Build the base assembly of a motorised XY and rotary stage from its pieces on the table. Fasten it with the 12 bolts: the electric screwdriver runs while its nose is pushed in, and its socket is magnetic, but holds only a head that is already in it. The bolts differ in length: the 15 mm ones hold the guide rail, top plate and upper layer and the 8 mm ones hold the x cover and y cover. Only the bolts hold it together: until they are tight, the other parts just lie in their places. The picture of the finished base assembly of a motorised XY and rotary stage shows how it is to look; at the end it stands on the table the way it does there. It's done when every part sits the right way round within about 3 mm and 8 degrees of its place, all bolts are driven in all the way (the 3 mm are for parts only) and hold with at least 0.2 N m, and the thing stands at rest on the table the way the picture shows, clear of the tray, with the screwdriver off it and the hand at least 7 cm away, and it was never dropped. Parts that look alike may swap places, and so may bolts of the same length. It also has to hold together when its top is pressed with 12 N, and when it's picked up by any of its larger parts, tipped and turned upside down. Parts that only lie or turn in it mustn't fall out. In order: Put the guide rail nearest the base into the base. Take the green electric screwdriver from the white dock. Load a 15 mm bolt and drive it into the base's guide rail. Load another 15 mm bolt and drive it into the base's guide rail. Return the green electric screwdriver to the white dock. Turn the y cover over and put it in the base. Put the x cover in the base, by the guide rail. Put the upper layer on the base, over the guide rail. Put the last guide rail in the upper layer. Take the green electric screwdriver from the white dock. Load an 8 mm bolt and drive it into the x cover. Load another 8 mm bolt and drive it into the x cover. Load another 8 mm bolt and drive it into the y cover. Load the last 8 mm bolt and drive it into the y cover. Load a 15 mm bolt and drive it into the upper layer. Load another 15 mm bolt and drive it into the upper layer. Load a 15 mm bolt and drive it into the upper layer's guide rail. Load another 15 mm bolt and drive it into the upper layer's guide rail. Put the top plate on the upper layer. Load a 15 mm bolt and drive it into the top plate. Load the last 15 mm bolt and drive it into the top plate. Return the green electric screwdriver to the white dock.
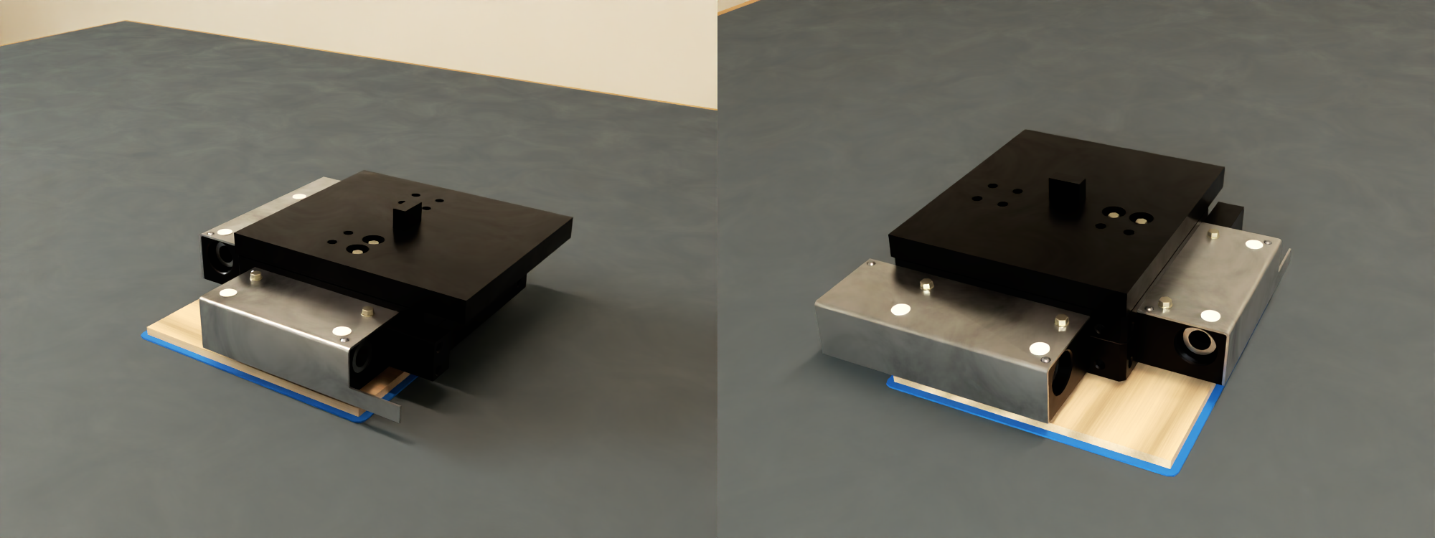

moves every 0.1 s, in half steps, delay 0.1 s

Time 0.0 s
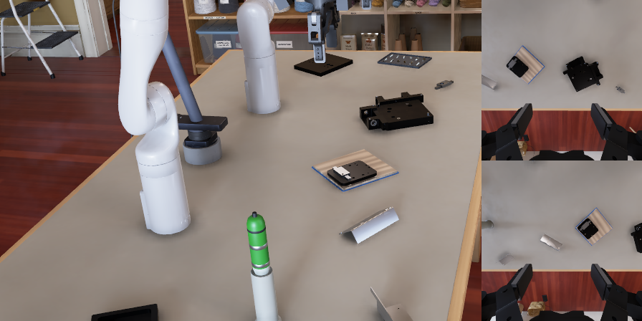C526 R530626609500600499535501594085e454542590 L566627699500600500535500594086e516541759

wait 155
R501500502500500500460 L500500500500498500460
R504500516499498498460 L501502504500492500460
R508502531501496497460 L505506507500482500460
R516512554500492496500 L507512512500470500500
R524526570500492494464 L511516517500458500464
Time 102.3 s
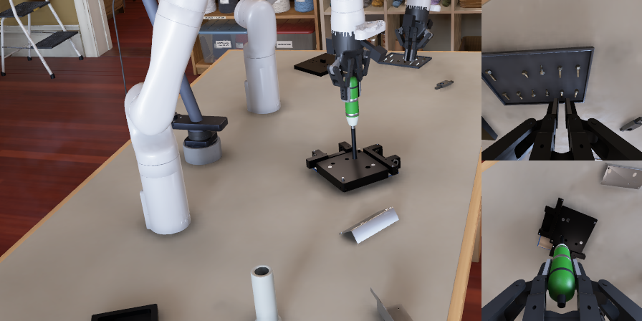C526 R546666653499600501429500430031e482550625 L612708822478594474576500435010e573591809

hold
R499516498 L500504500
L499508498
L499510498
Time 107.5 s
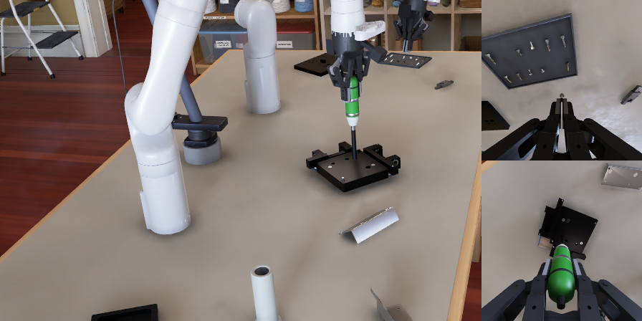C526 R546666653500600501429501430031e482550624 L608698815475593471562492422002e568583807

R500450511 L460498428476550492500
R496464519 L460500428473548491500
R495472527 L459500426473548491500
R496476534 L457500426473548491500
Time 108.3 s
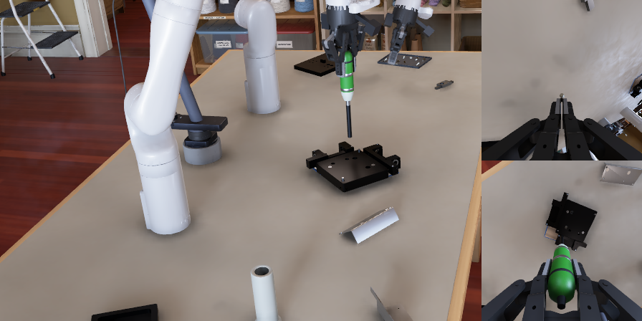C526 R545653662500600500429500430031e479549627 L590696783462584460491454412002e562577808

R495492538 L456502429469544486500
R495492538 L456502425469542486500
R496490540 L457502422466542485500
R496492540 L459500421466542485500
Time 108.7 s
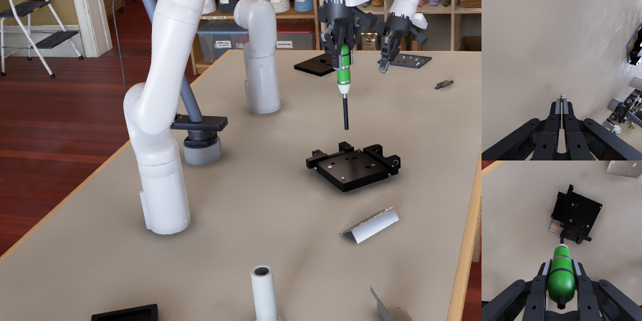C526 R544651670500600500429500430031e480550631 L581697768457578455460439432002e561578810

R493490539 L458500424466540485500
R493492537 L459500426466540483500
R495492538 L459500426463538482500
R495492538 L460500423463538482500
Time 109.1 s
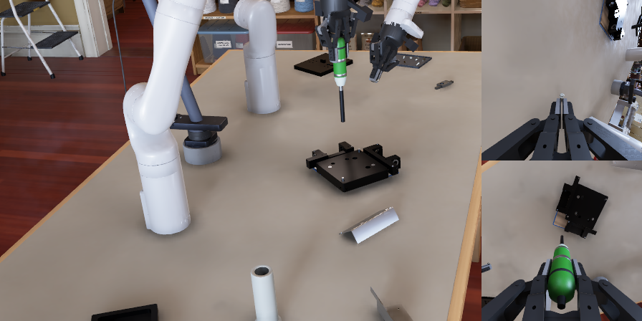C526 R543650677500600500429500430031e480551633 L574697754452573451438432460002e563580812

R493490539 L460500423463538482500
R493490539 L460498423462536480500
R493494537 L459500426462534480500
R493494537 L457500426460534479500
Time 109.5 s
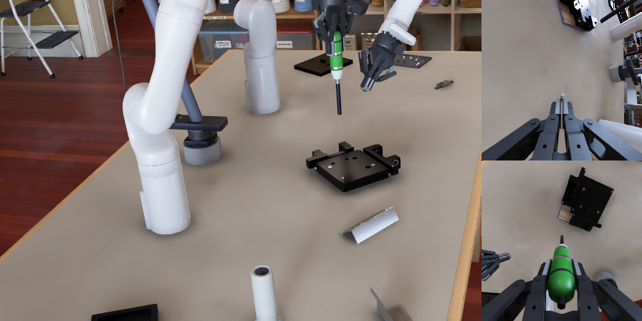C526 R542648685500600500429500430031e481553637 L565697737447566447423436497002e566587815

R493494537 L457500426460534479500
R493496539 L457498426460532479500e526560518
R493500537 L456498429460532479500
R495506532 L457502431459530477500
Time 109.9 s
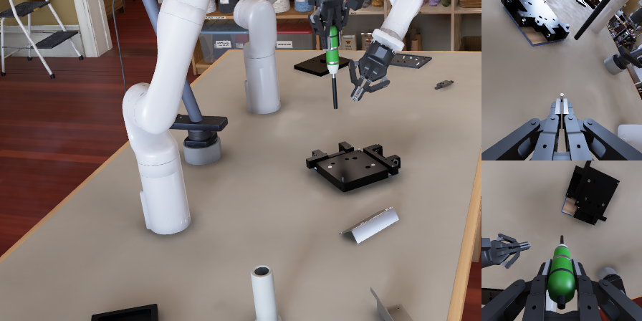C526 R540647693500600500429500430031e482555642 L556697722443559443418453533002e571597818

R495512527 L457508433459528477500
R499520520 L459516438459526477500
R499526513 L462526446462524478500
R500530504 L467534459469520482500
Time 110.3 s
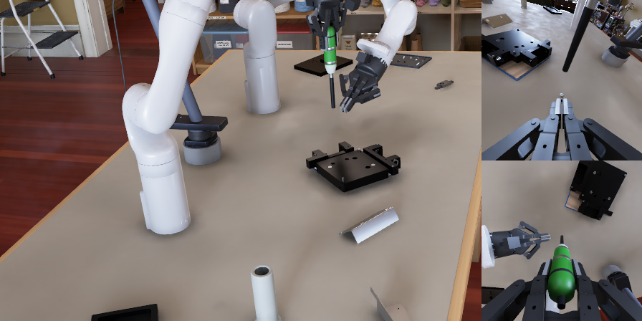C526 R539651699500600500429500430031e484557646 L546699707439550439424484563002e580618819

R501532502 L477540474478514487500
R499530498 L487538488486508492500
R500524500 L494532496
R500516500 L500520500499500498500
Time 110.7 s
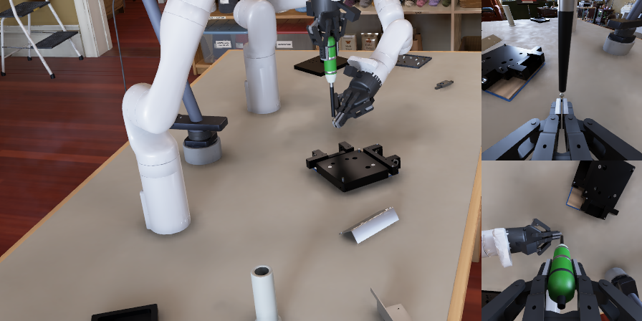C526 R539658700500600500429500430031e485558647 L542706702437546437429500571002e583630819

R500508500 L503510501
R500502500
hold
R500498500 L500500500
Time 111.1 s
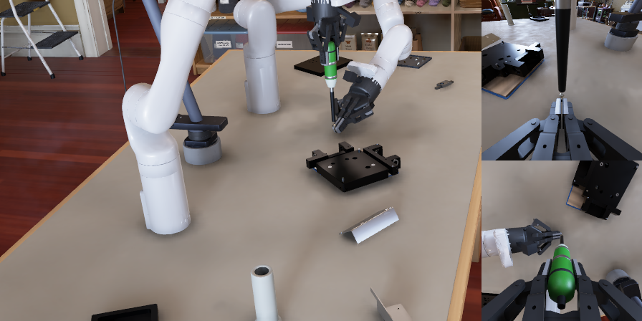C526 R539659700500600500429500430031e485558647 L542709702437546437429500571002e583631819

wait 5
R500500500
R503506501
R503510501
R500510500
R500504500
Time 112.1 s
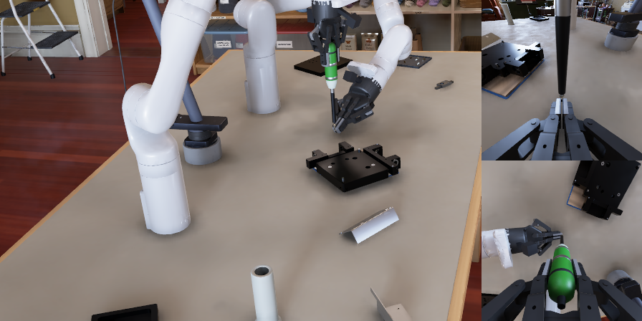C526 R539661700500600500429500430031e485559647 L542709702437546437429500571002e583631818

hold
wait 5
R500500500
R500504500
hold
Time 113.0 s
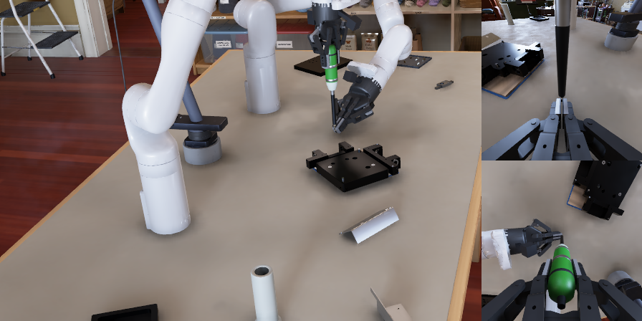C526 R539662700500600501429500430031e485559647 L542709702437546437429500571002e583631818

hold
hold
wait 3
R499500498500484500500
R499500498500462500500
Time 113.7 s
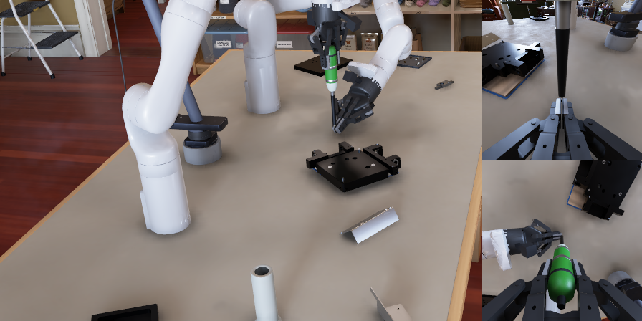C526 R539662700500600501429500429031e486559647 L542709702437546437429500571002e583630818

R499500498500448500500
R500500500500446500500
R500500500500446500500
R500500500500444500500
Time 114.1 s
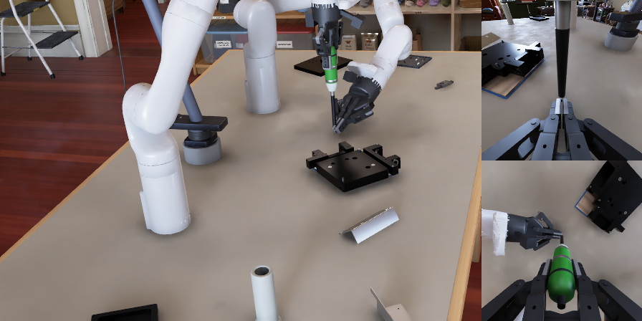C526 R539662700500600501459500409031e488559645 L542709702437547437429500571002e583630818

R500500500500444500500
R500500500500446500500
R500498500500472500500
R500498500500506500500
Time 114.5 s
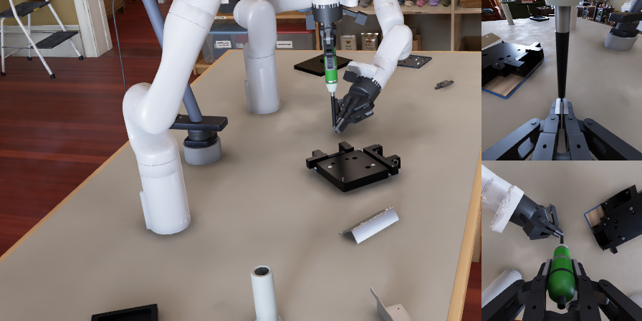C526 R539662700499600500493500400031e490560644 L542708702437546437429500571002e583631818

R500498500500518500500
hold
hold
hold
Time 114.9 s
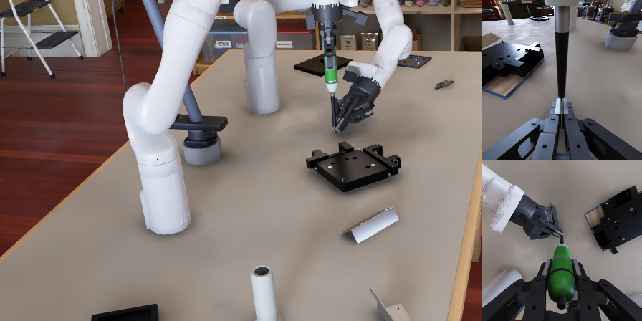C526 R539663700499600500489500401031e489560644 L542708702437546437429500571002e583631818

hold
hold
L500502500500500500514
L500502500500500500504
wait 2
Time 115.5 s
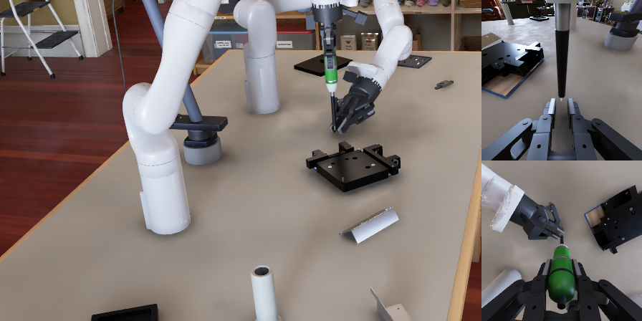C526 R539662700499600500489500401031e489560644 L542709702437546437429500571020e583631819

hold
R500498500
hold
hold
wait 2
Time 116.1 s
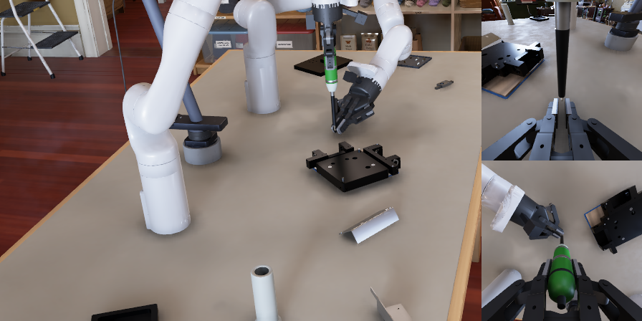C526 R539662700499600500489500401031e489560644 L542709702437546437429500571010e583631818

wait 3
R500494500
R500486500
R501472502
R501458502
R501456502
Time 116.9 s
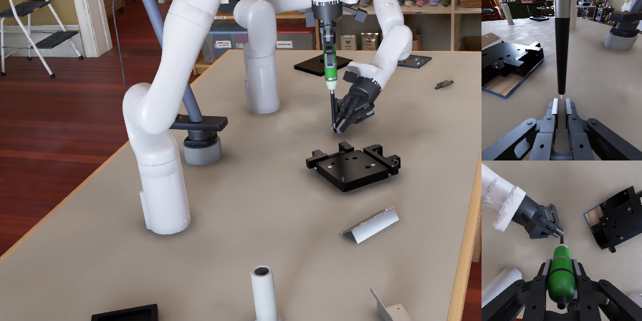C526 R539660700499600500489500401031e489559644 L542709702437546437429500571010e583631818

R501468502
R500484500
hold
hold
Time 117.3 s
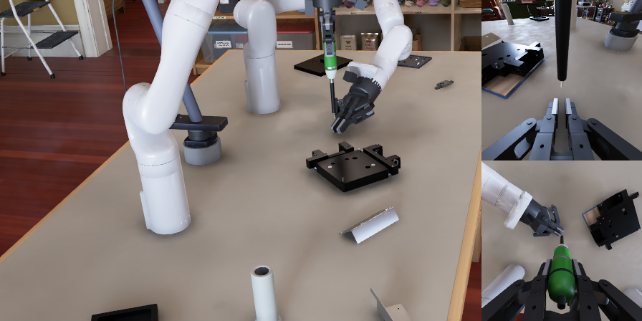C526 R539653700499600500489500401031e488558643 L542709702437546437429500571010e583631818

hold
hold
hold
hold
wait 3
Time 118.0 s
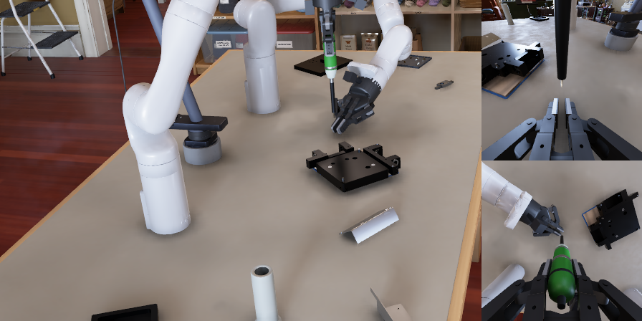C526 R539653700499600500489500401031e488558643 L542709702437546437429500571010e583631818

R500496500 L501498502
R501494497500502500500 L503496503
R503486486500506500500 L509492507
R506478470500510500500 L516488513504500499500
R512474442500518500500 L523482521511496500500
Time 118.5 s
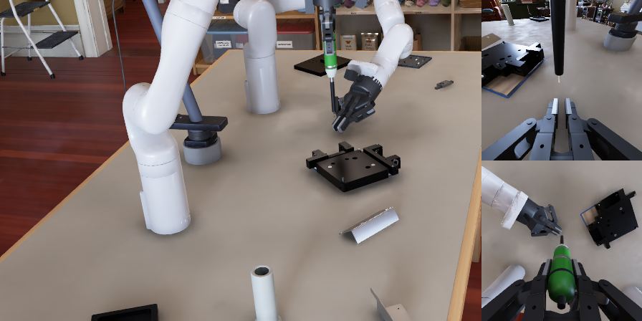C526 R540651697499600500485500401031e487557641 L544707703438547438429500571010e582629819

R518478418500526500500 L526474524520492501500
R524486401500532500500 L531468525533484502500
R524496395500534500500 L531462520546478502500
R522502389500534500500 L532460522551472500500
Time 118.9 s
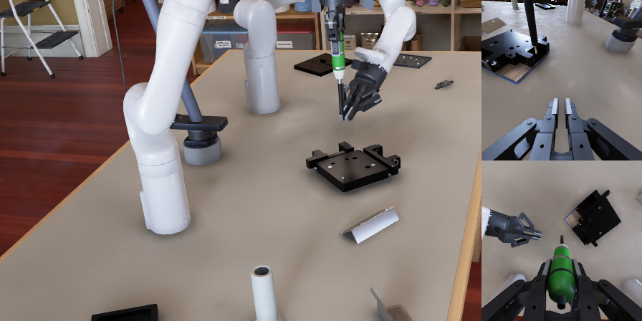C526 R544648681500600501468500405031e484553634 L549702708442557442424487563010e580615818

R519502388500534500500 L533460524552468497500
R523500391499534498500 L536460527552464497500
R523504393500534500500 L537460524550462496500
R522510400500532500500 L539462524547460493500
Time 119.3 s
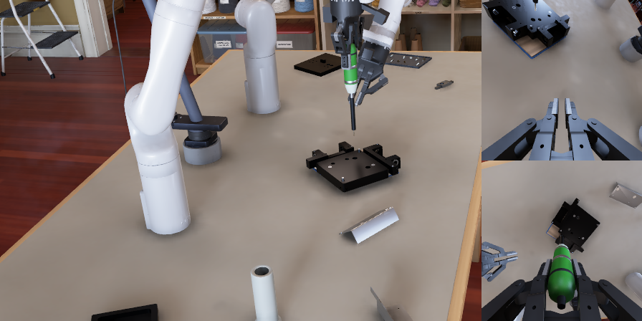C526 R548649658500600501445501416031e480549625 L556694713455577455411469535010e569582804

R517520410498530501500 L536464523546460491500
R513530433498522501500 L537462524543458490500e411402401
R508534454498516501500 L540460526542456486500e402410388
R503532475 L542462525539456483500e398424385
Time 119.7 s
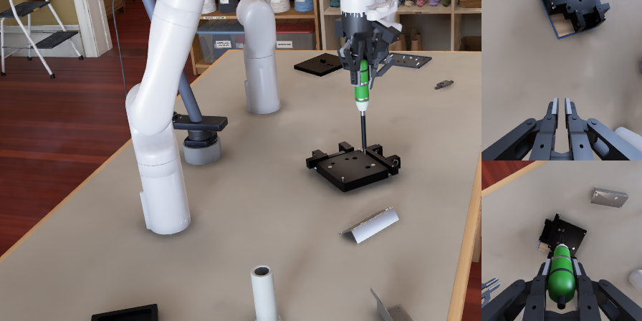C526 R552655640499600501430500429031e481549619 L565685719474593474405471491010e547555779

R501524491499504498500 L538464522536456482500e406442393
R502514499 L536468523532458482500e417460412
R501508502 L532470522529460480500e431472430
L527476522525466482500
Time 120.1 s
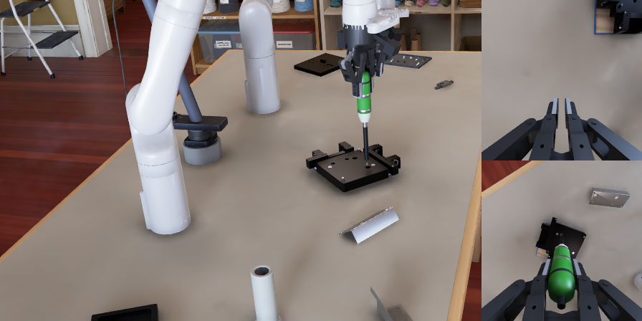C526 R552659639500600500428501430031e482549619 L573678723491599490411488457010e530545761

L522482517520474486500
L515490511514482491500
L507496506
L503500501503498497500
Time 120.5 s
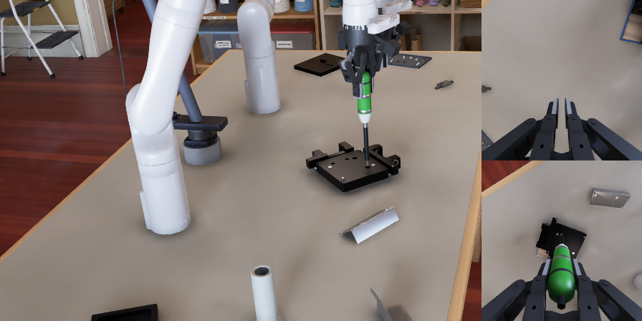C526 R552659639500600500429500430031e482549619 L576675726499600499417499444010e526544758

L501502502
hold
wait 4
R500500500
R502504499
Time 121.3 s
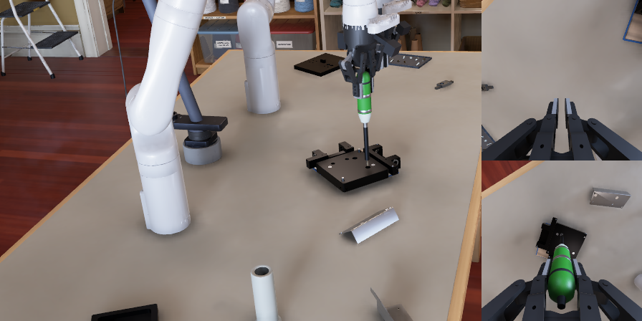C526 R552659639500600500429500430031e482549619 L576676726500600500417500444010e525544757

R502510499
R502512499
R500510500
R500506500
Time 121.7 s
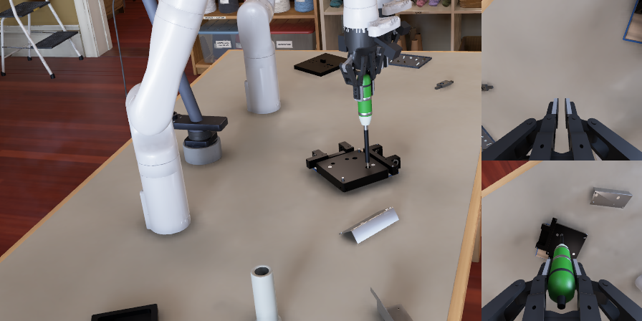C526 R552661639500600500429500430031e483550619 L576676726500600500417500444010e525544757

R500506500
R500506500
R500506500
R502504499
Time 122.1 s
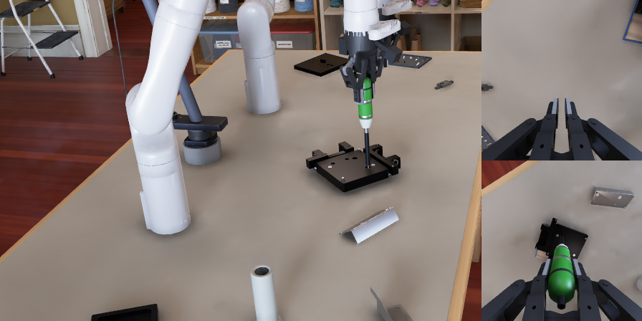C526 R552663639500600501429500430031e484550619 L576676726500600500417500444010e525544757

R502502499
R502502499
R500502500
hold
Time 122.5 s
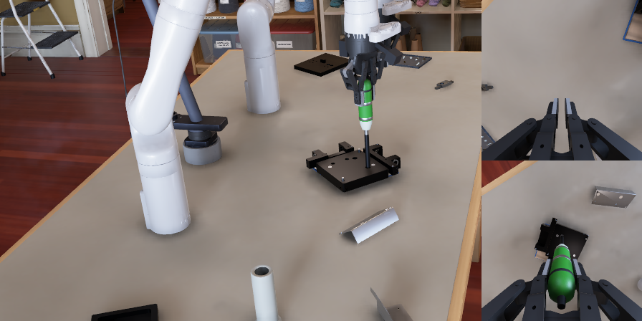C526 R552664639500600501429500430031e484551619 L576676726500600500417500444010e525544757

hold
hold
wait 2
R500502500
R500508500
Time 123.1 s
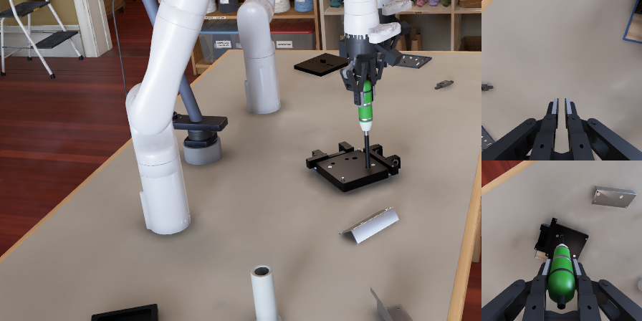C526 R552664639500600501429500430031e484551619 L576676726500600500417500444010e525544757

R500514500
R500514500
R500518500
R500516500
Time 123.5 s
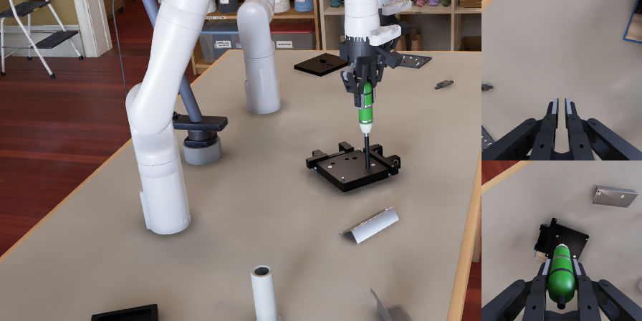C526 R553666639500600501429500430031e485551620 L576676726500600500417500444010e525544757

R500516500
hold
R500516500
hold
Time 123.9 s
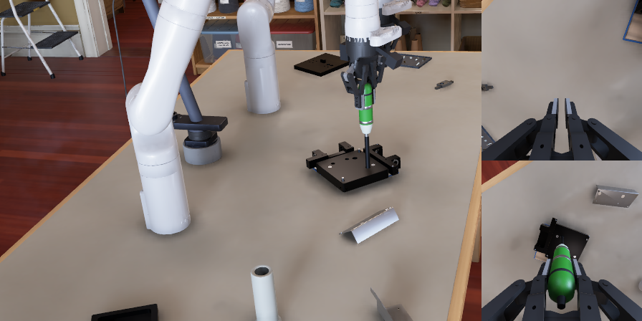C526 R553666639500600500429500430031e485551620 L576676726500600500417500444010e525544757

R499518498
hold
hold
hold
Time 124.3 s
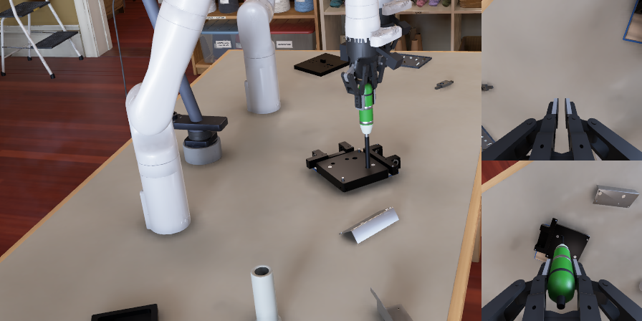C526 R553666639500600501429500430031e485551620 L576676726500600500417500444010e525544757

hold
R497518499
hold
hold
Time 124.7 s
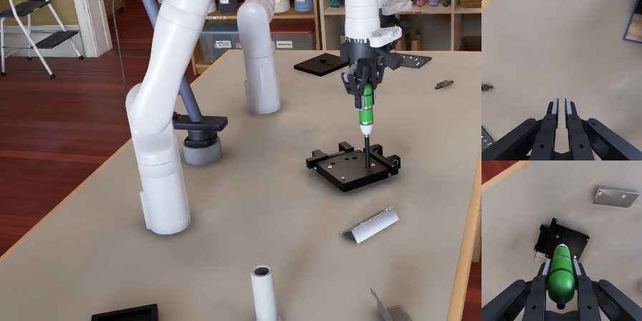C526 R553666639500600501429500430031e485551620 L576676726500600500417500444010e525544757

hold
hold
hold
hold
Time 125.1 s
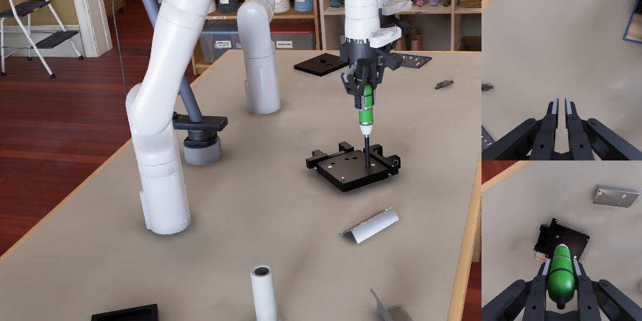C526 R553667639500600501429500430031e485551620 L576676726500600500417500444010e525544757

hold
hold
R499518498
hold
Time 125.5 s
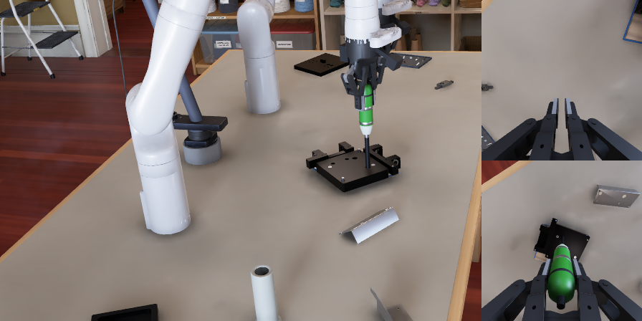C526 R553667639500600501429501430031e485551620 L576676726500600500417500444010e525544757

hold
R497516499
hold
hold
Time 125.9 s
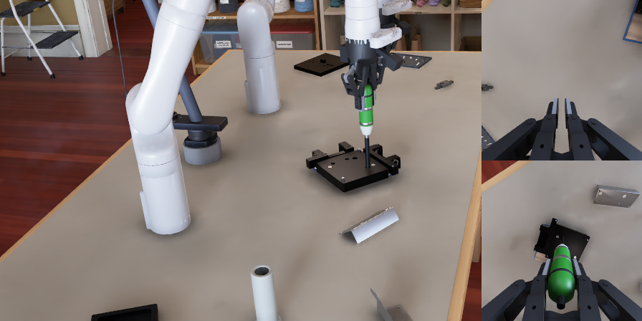C526 R553667639500600501429501430031e485551620 L576676726500600500417500444010e525544757

hold
R499518498
hold
hold
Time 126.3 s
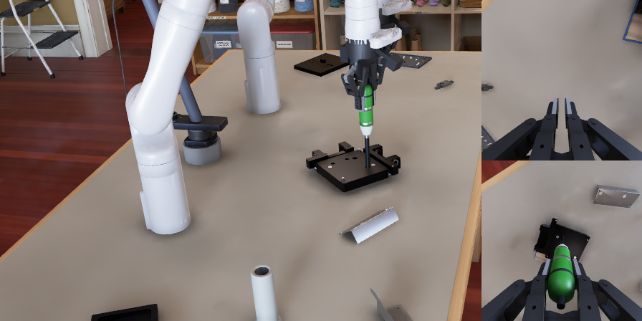C526 R553667639500600501429500430031e486551620 L576676726500600500417500444010e525544757

R497516499
hold
hold
hold
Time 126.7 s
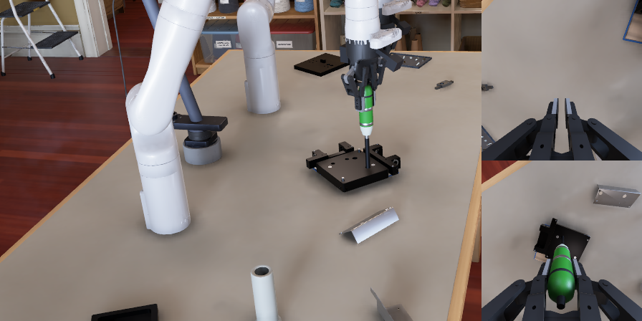C526 R553667639500600501429500430031e486551620 L576676726500600500417500444010e525544757

hold
R497516499
hold
R498518501
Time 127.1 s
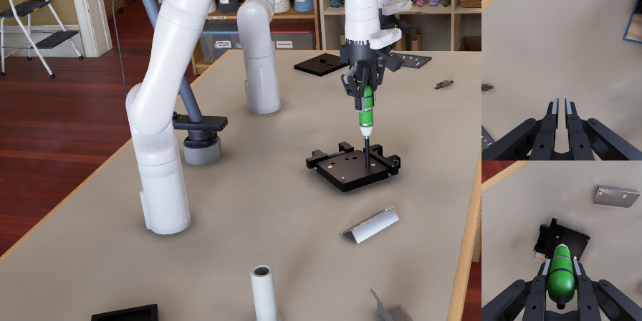C526 R553667639500600501429500430031e486551620 L576676726500600500417500444010e525544757

R498516501
hold
hold
R498514501
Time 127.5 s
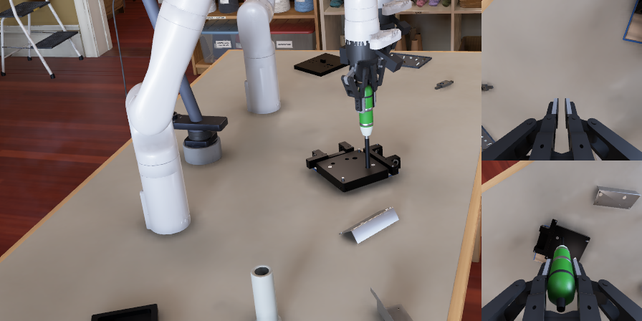C526 R553668639501600500429500430031e486551620 L576676726500600500417500444010e525544757

R496516501
hold
R496516501
hold
hold
